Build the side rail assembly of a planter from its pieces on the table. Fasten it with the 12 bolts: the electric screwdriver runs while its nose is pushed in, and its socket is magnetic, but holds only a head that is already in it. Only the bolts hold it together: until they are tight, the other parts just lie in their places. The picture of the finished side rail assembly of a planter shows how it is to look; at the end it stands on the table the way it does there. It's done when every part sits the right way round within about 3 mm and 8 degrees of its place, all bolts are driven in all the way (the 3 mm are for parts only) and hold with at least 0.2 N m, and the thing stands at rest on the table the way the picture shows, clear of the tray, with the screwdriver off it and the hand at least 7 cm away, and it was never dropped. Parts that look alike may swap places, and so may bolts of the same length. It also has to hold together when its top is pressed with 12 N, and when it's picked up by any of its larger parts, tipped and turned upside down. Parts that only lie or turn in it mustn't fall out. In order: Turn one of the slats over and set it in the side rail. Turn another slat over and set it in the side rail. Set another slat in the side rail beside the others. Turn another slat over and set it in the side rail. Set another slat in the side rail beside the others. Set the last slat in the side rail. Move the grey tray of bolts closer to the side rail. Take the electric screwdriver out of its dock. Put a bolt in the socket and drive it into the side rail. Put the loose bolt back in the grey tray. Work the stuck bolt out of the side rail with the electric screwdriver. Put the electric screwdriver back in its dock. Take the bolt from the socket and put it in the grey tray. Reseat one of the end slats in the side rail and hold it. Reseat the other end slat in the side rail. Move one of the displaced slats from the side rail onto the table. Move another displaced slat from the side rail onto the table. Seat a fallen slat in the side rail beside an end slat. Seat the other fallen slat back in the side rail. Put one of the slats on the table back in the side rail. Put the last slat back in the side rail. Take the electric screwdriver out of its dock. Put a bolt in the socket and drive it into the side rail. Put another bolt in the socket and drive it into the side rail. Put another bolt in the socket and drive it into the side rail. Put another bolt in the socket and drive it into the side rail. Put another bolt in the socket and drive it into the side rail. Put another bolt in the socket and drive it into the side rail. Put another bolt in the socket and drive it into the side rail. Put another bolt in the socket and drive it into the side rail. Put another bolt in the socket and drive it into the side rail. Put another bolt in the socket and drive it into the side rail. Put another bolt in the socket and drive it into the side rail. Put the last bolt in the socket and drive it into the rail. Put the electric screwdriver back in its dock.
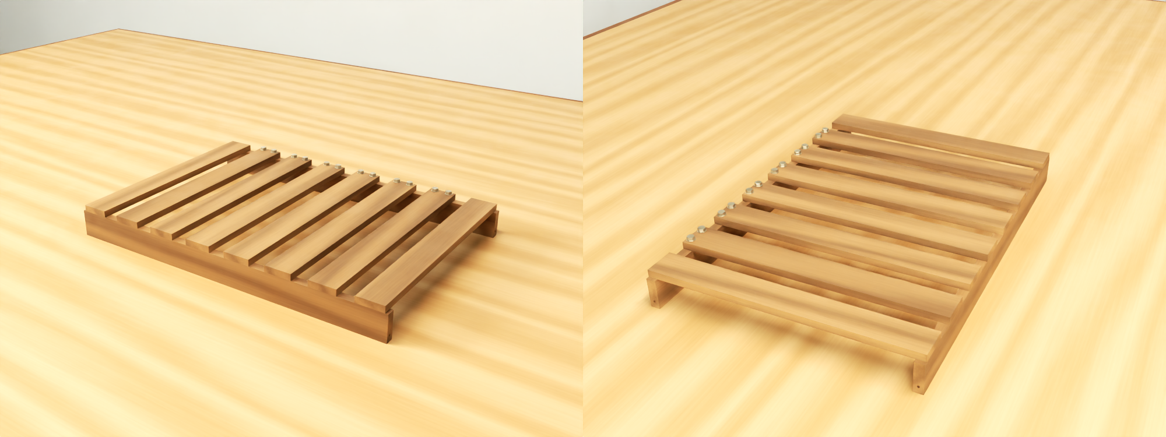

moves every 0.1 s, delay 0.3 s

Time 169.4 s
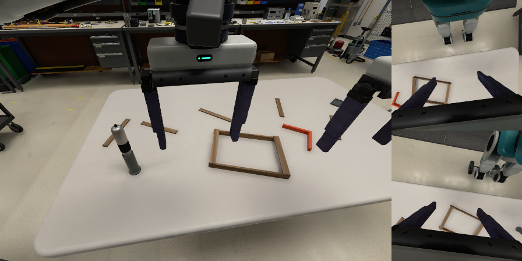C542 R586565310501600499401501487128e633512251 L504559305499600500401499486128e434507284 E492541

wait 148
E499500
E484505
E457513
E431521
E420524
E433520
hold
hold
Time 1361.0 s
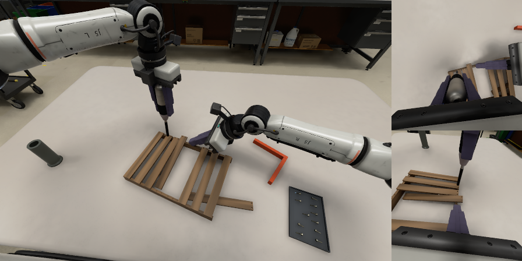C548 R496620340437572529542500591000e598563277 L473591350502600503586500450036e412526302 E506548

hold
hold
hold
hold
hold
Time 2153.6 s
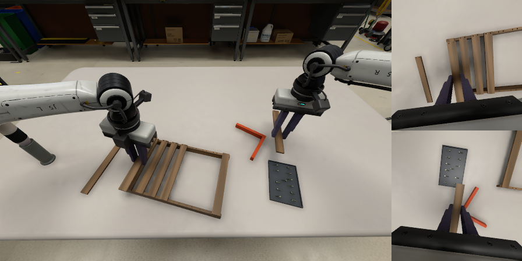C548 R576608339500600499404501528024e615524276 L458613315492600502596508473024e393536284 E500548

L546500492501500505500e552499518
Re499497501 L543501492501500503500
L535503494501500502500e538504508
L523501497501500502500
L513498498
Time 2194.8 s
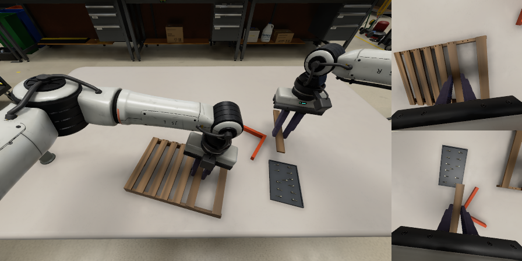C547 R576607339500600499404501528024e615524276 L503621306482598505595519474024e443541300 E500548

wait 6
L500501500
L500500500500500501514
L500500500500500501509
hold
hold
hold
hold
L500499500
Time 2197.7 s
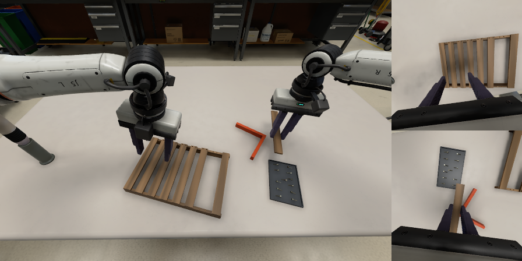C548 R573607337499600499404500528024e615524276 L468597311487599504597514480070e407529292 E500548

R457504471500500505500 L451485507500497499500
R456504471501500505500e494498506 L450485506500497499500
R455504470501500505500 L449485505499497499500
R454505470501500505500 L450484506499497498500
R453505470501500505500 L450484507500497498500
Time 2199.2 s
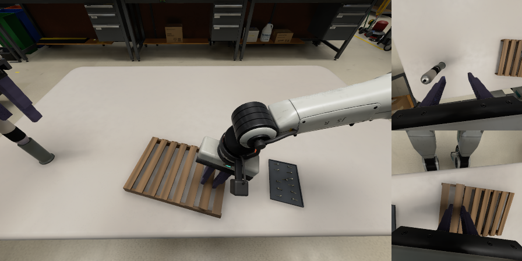C547 R507614302479598505406478527024e594528294 L382572326499600500600501495070e367528258 E500548

L470489505500499500500
L481493503500499501500
L491497502
hold
hold
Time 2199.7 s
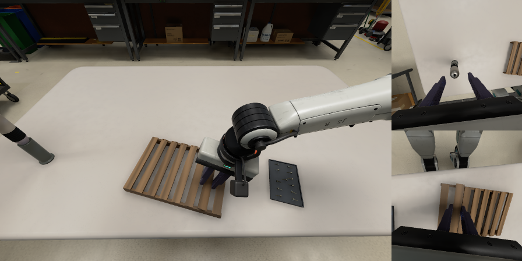C547 R507614302478597505407477527024e594528294 L361565328502600500600498499070e368525260 E500548

hold
hold
hold
hold
hold
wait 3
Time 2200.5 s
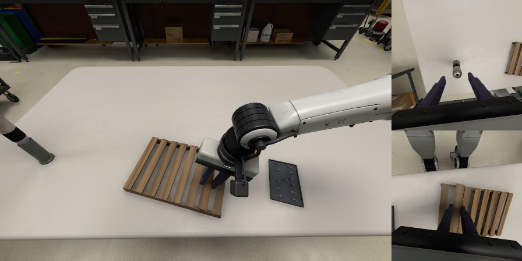C547 R507614302478597505407477527024e594528294 L359565329501600500600499499070e368525260 E500548

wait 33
R500501500
R500504500
R500507501
R501512503500499500500
R501515504e498505502
R501514504
R501511502
R501507500
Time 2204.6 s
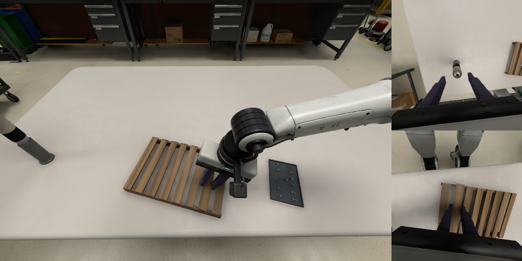C547 R507618303478597504406478527024e594530294 L359565329501600500600499499070e368525260 E500548

R501503500
R501503500
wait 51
E512500
E539500
E572500
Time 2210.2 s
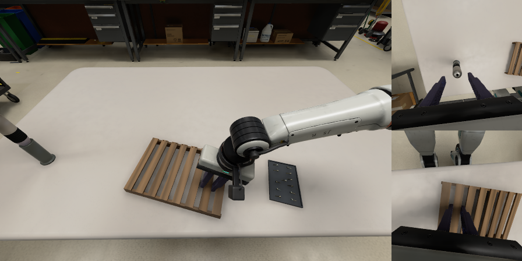C547 R511621299478597505406477527024e597531290 L363564325501600500600499499070e371523256 E500548

E596500
E602500
E587500
E556500
hold
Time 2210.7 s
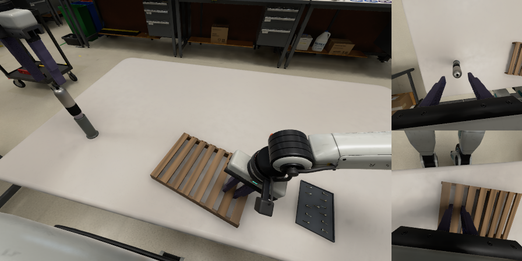C548 R526623297479597510415477548024e608533269 L388566357501600500597499476070e381525288 E514548

L500500501
hold
hold
hold
hold
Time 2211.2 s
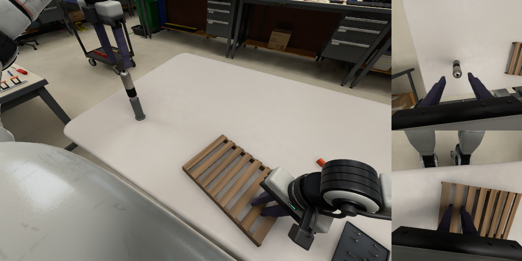C548 R546621287483597516434477572024e615531235 L434564387501600500584499447070e405523324 E532548

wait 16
R500502500
R500500500500500500515
R500499500500500500509
hold
hold
hold
hold
hold
R501498500 L500505500
R501493500 L500511501
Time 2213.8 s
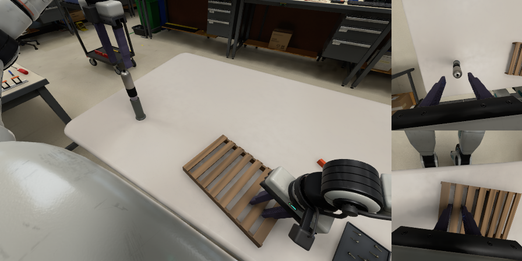C548 R546621287483597516435477572033e615531234 L435564387501600500584499446070e406523324 E532548

R503484499500501500500 L500521501
R506475498499503500477 L501530501
R515473497497508500500 L500536502
R526476496495514499500 L499540502
R539483494493521499500 L499540501
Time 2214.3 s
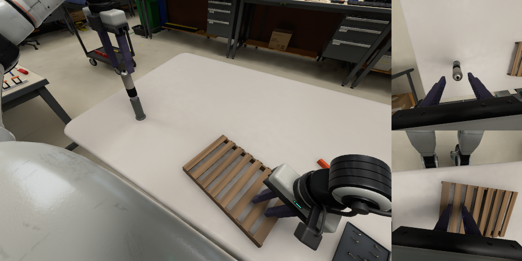C548 R547616287484597516435477573033e616529233 L435571387501600499584499446070e405525324 E532548

R547489492491525498500e508490476 L500537500
R551492491491528497500 L500531499
R552492491491528496500 L500524500
R549492491492526496500 L500514500
R544493493494524496500 L499507500e499498499
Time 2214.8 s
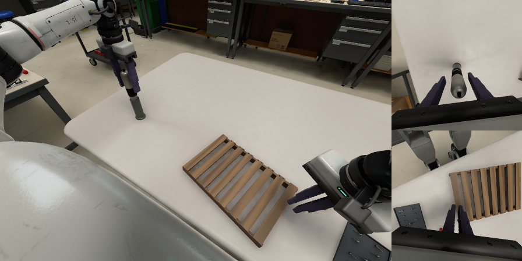C548 R567605283490599509465488593010e620522222 L435591388500600499584499446070e402531322 E532548

R533495496496518497500 L499503501
R521498498497511497500 L500501501500500500460
R510500499498505498500 L500501500500500500460
L500500500500500500460
hold
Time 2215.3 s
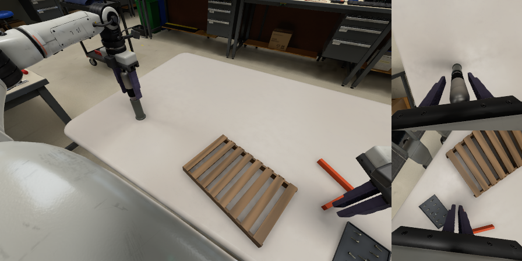C548 R589602279497600500507500600010e622520213 L434597388501600499584499446070e401533322 E532548

R500500500 L500500500500500500460
L500500500500500500460
L499500500500499500490
L499500500500499500490
L499500500500500500490
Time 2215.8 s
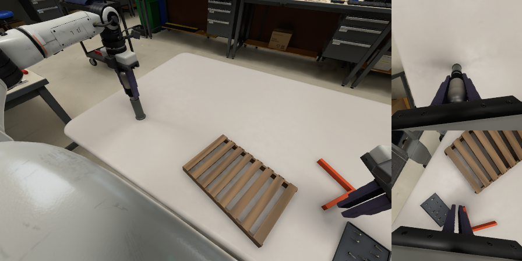C548 R591602279498600499509501600010e622520213 L435597388501600499584499446036e401533322 E532548

hold
hold
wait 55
R505500502500502500500 L499498500
R511501505500505500500 L499494501
R520503507500510500500 L499483501
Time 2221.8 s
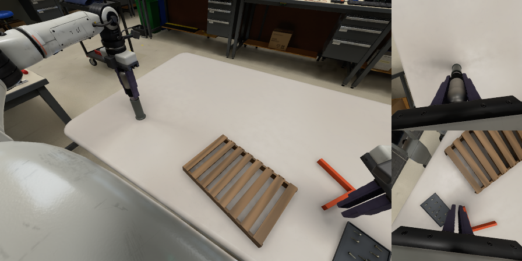C548 R591602279499600499509501600010e622520213 L434597388501600499584498447036e401533322 E532548

R527504509500513500500 L500469501
R527504509501512500500 L501461501
R521504506501509499500 L501458500
R512502503500505499500 L500457500
R504501502500502500500 L499457500
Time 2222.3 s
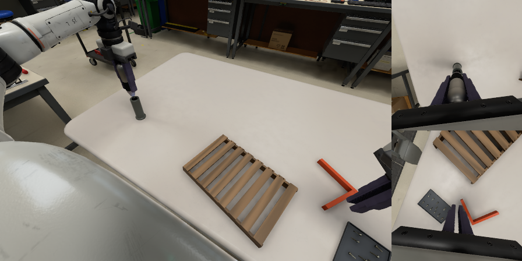C547 R602603284498600499523501597010e625520215 L433588388501600499585499448036e402531321 E532548

L499464500
L501473500
L504485497
L508494493
L514497485
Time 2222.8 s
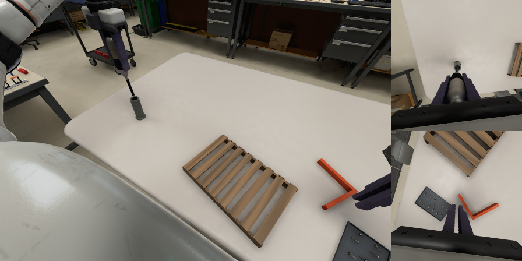C548 R605604283498600500531501595010e623522212 L434567388501600499585499447036e405525324 E532548

L522497477
L529497471e492500495
L533497467
L535497465
L535497464
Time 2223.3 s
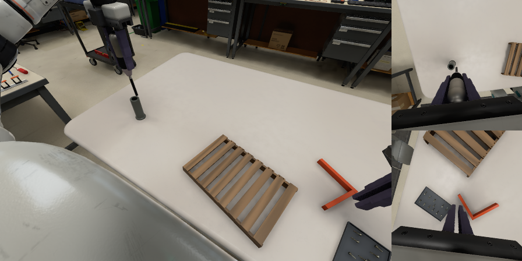C548 R605604283498600500531501595010e623522212 L440565382501600500584499447036e404525323 E532548

L535496464
L535495463
L535495463e508494504
L534495463
L534495463
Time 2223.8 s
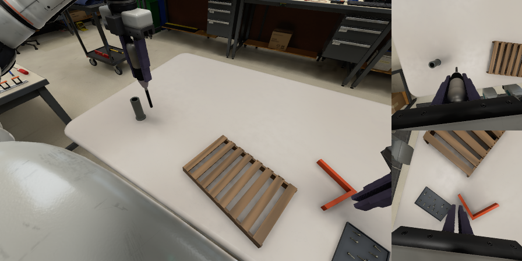C548 R605605283498600500531501595010e623522212 L459564364501600500585500447036e403526323 E532548

L534496463e515487506
L531496465
L527496469e515488505
L521497476
L515498485
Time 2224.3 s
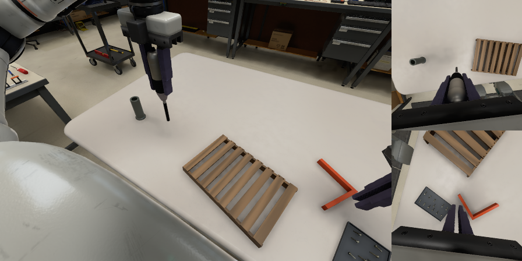C548 R605604283498600500531501595010e623522212 L477562343500600500584499447036e410521326 E532548

L508498492
hold
hold
hold
hold
